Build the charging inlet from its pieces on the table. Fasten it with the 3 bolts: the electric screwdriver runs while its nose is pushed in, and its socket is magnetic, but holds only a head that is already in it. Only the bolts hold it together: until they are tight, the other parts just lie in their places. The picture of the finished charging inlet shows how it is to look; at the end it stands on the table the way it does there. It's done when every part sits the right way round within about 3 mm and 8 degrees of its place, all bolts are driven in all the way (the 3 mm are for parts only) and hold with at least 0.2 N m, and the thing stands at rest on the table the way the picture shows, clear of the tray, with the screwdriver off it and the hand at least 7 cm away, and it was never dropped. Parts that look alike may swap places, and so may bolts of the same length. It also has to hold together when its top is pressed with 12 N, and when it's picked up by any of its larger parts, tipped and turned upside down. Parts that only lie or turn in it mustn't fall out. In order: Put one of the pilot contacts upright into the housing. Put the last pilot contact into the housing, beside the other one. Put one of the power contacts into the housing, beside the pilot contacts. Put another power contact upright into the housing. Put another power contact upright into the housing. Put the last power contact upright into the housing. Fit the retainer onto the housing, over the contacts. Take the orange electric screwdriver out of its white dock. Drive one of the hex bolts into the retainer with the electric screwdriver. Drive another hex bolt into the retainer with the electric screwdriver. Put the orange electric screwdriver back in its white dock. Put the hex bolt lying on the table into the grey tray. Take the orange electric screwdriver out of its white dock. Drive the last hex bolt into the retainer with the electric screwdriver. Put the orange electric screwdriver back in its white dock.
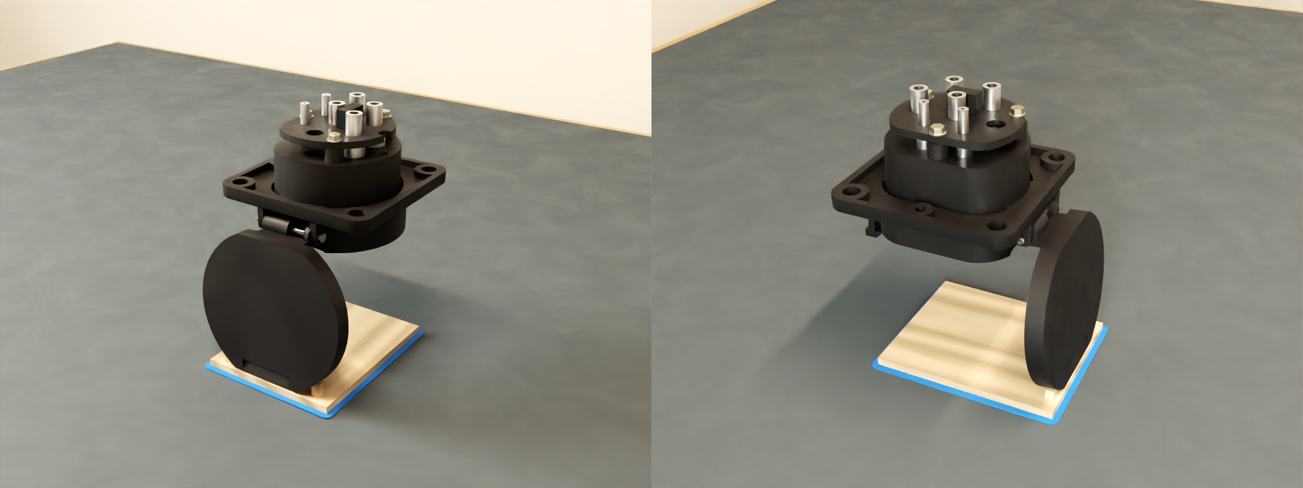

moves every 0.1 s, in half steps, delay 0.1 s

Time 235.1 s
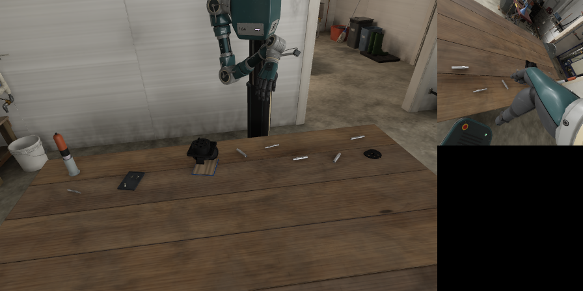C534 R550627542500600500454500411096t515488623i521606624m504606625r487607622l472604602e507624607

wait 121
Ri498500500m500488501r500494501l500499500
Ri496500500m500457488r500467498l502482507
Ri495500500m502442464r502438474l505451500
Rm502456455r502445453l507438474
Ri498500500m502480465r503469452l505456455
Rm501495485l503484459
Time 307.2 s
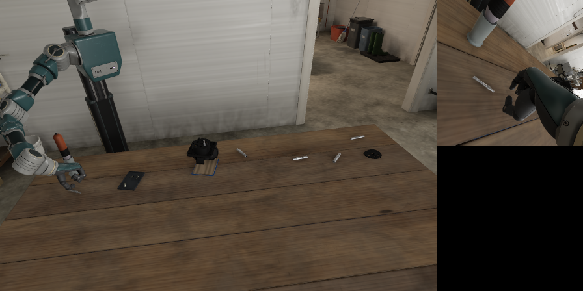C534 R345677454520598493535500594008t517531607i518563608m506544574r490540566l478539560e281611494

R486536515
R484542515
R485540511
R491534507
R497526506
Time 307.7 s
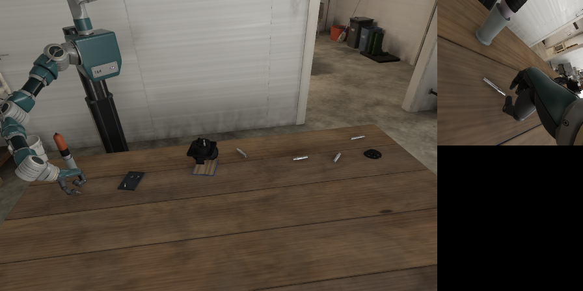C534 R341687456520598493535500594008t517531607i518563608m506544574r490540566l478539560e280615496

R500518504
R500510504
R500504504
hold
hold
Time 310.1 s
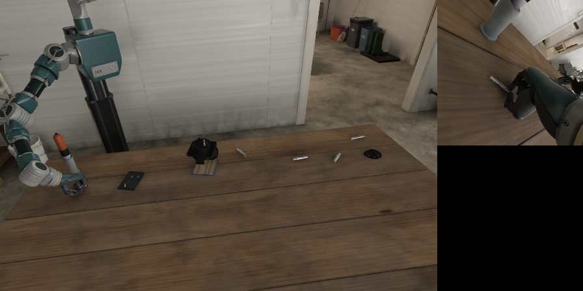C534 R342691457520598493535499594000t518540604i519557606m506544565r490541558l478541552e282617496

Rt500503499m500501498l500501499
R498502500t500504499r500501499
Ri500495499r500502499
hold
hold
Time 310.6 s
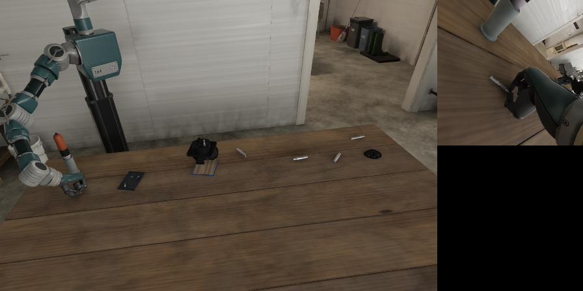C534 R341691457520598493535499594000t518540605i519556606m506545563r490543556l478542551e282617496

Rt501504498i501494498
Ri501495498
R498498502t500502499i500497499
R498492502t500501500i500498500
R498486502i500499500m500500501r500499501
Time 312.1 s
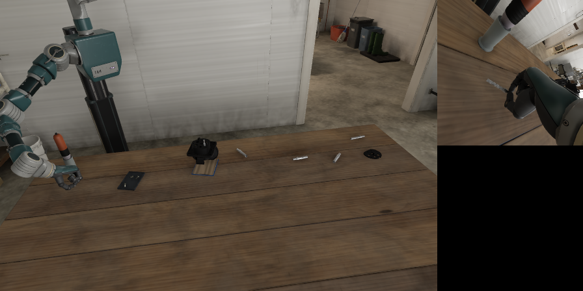C534 R338682458520598493535500594000t518540606i519555607m506543569r490541562l478540556e274612497

hold
Rr500500501l501500501
hold
R500498502
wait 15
R502502502
R502508502
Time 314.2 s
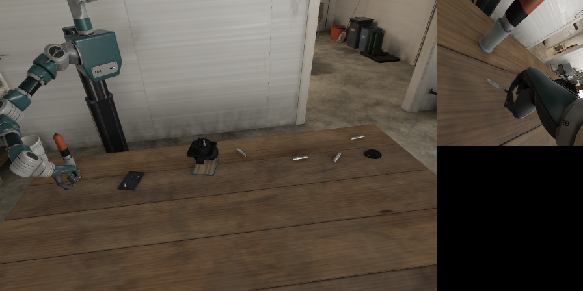C534 R338682458520598493535500594000t518540606i519555607m506543570r490541563l479540557e274612497

R504514500
R506520501
R510522501
R510524501
R510522499
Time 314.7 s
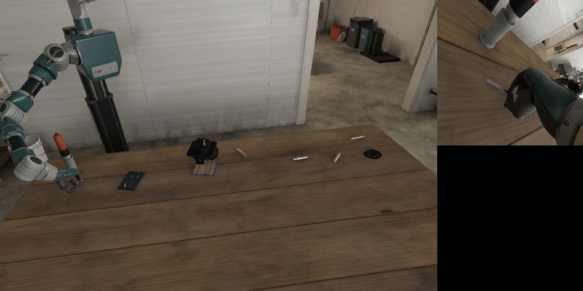C534 R340687457520598493535500594000t518540606i519555607m506543570r490541563l479540557e278615497

R510518499
R508514501
R504508500
hold
hold
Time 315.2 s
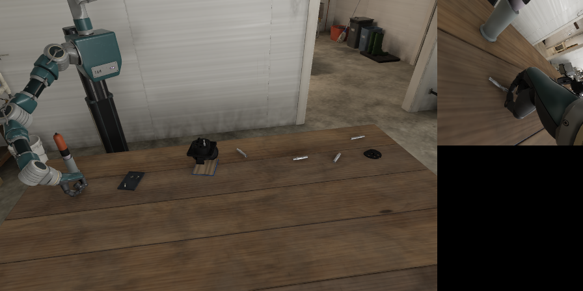C534 R341691457520598493535500594000t518540606i519555607m506543570r490541563l479540557e281617497

hold
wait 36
Ri500500501
hold
hold
Rt500500499
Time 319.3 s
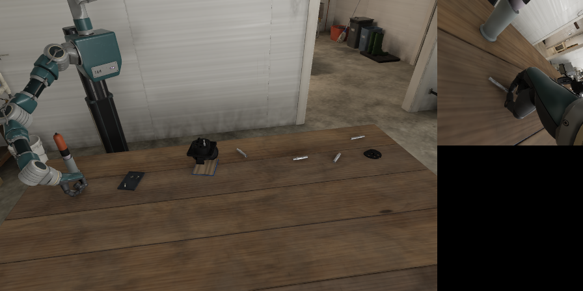C534 R341691457520598493535500594000t518540606i519556608m506543570r490541563l479540557e281617497

Rt500500499i500500499
Rt500499500i500501499
Rt500498500i500502499
Rt500497500i500503500
Rt500496500i499504500
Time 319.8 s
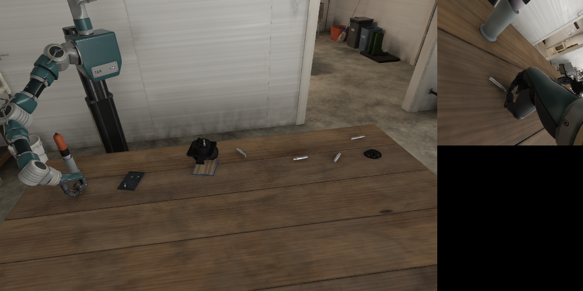C534 R341691457520598493535500594000t518538606i519557607m506544570r490541563l479540557e281617497

Rt500493501i499505501m500500502r500500502l500500502
hold
Ri500503500m500500502
Rm500500502r500499501l500499501
R500496502i500501500m500500502r500499501
R500490504
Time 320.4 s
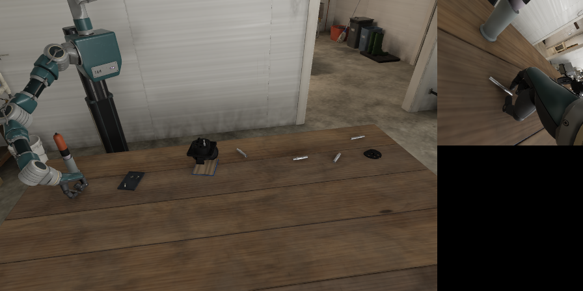C534 R341691457520598493535500594007t518531607i518563607m506543573r490541565l479539559e281617497

R502480504r500500501
R501470506
R502464504
R498460502500502502500
R498464502
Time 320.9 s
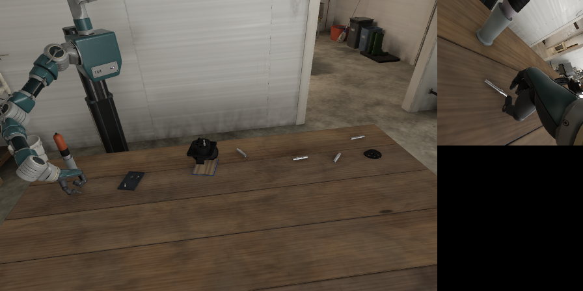C534 R341684457520598493535500594007t518531607i518563608m506543574r490540566l479539559e278614496

R498470500500504500500
R500482500
R500494502500502500500
hold
hold
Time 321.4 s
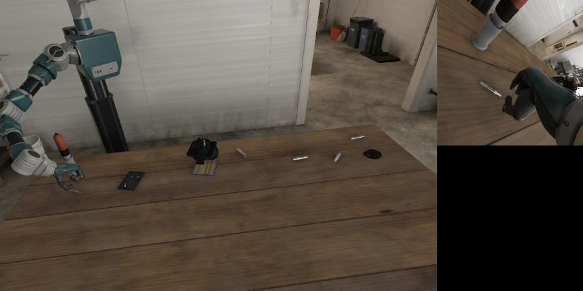C534 R341679457519598492537500593007t518531607i518563608m506543574r490540566l479539559e276612496

hold
hold
hold
hold
hold
R500498502
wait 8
R500506504
R499516506500496500500
R501530506500494500500e518508498
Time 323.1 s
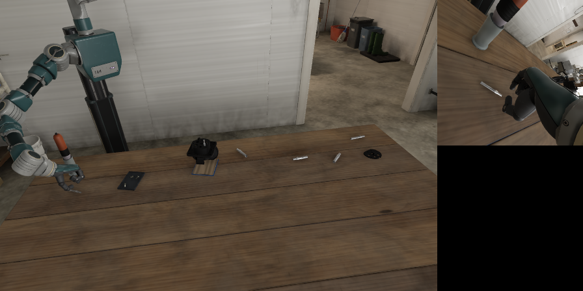C534 R341681457519598493536500593007t518531607i518563608m506543574r490540566l479539559e277613496

R504538504500492500500
R504536502498494500500
R502530502
R500520502500498500500
R500514502
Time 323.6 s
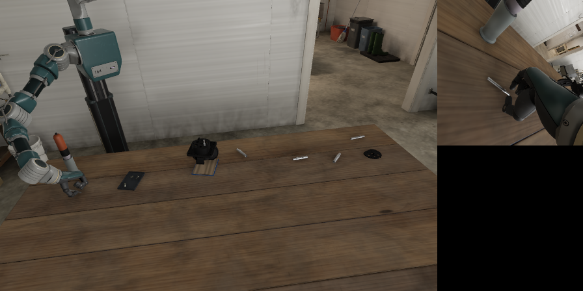C534 R341690457520598494532500595007t518531607i518563608m506543574r490540566l479539559e282616496

R502506502
hold
hold
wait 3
R500500502
R500502502
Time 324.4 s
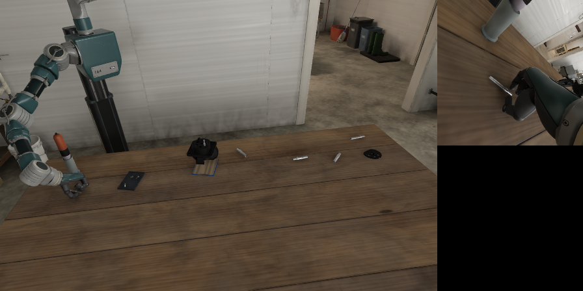C534 R342691457520598494532500595007t518531607i518563608m506543574r490540566l479539559e283617496

hold
R500502504t500502500i500499500
R500504504t500503498i500498499r500500499
R500504502t500506497i500495498m500500497r500500497l500501498
R500504502t500506497i501494498l501500497
Rm500500497r500500497l501500497
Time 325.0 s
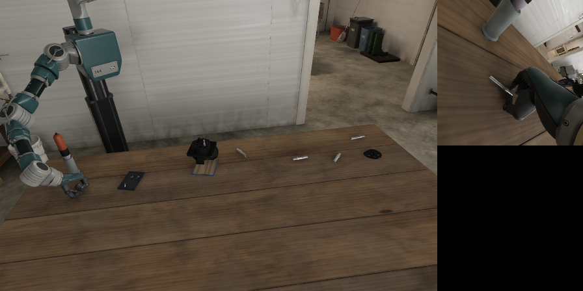C534 R342692457520598494532499595000t518536604i518560606m506543572r490540564l479539557e283617496

Rt500503499m500500497r500500497l501500498
Rt500502500i500497500m500500497l500500498
Rt500502500i500497500m500500497r500500497l500500498
R500502502t500502500i500496500m500500497l500500498
Rt500503500m500500497r500500497l500501498
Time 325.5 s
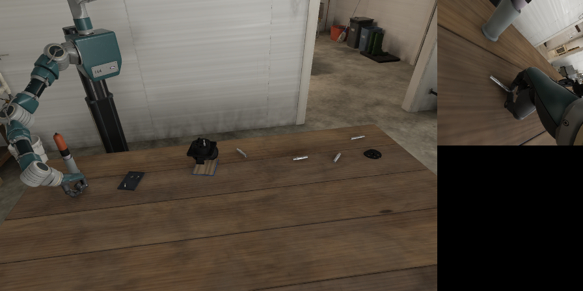C534 R342692457520598494532499595000t518540604i519557605m507543567r491540560l479539554e283617496

Ri501496499m500500497l500501498
Rt501503499i501496499m500500497r499501498
Rt501504499i501495499m500501498l500501499
Rl500501499
R498502502498500500500m500501499r500501499
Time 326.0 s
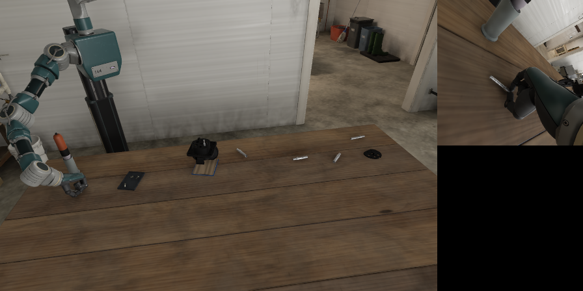C534 R342691457520598494532499595000t518540605i519557606m507544563r490541557l479541552e283617496

Rt500504498l500501499
Ri500494498r500501499
Ri501494498r500501499
hold
Rt501505498
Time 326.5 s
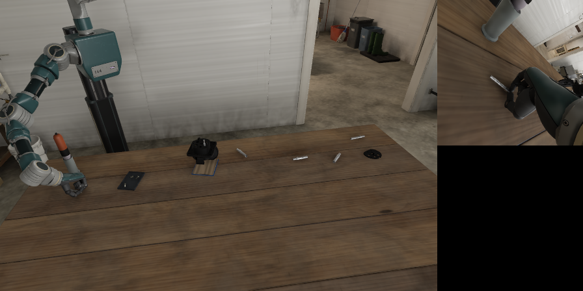C534 R342691457520598494532500595000t518540605i519557607m507545563r490542556l478542551e283617496

Rr500501500
Rt500504498
R498500502t500502499i500496498
R498494502i500497499
R500486502t500501500m500500501r500500501l500500501
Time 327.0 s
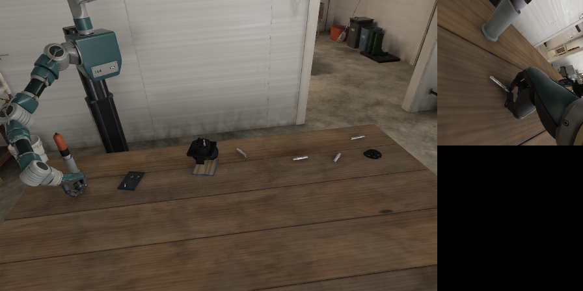C534 R342691457520598494532500595000t518540605i519556607m507545563r490543556l478542551e283617496

R500480504i500498499m500500502r500499502l500499502
R497476506t501500500m500499503
R495474506i500499500m500499504r500499502l501499502
R493476505r500499502l501499502
R491478505t499501500m500500503r500499503l501499502
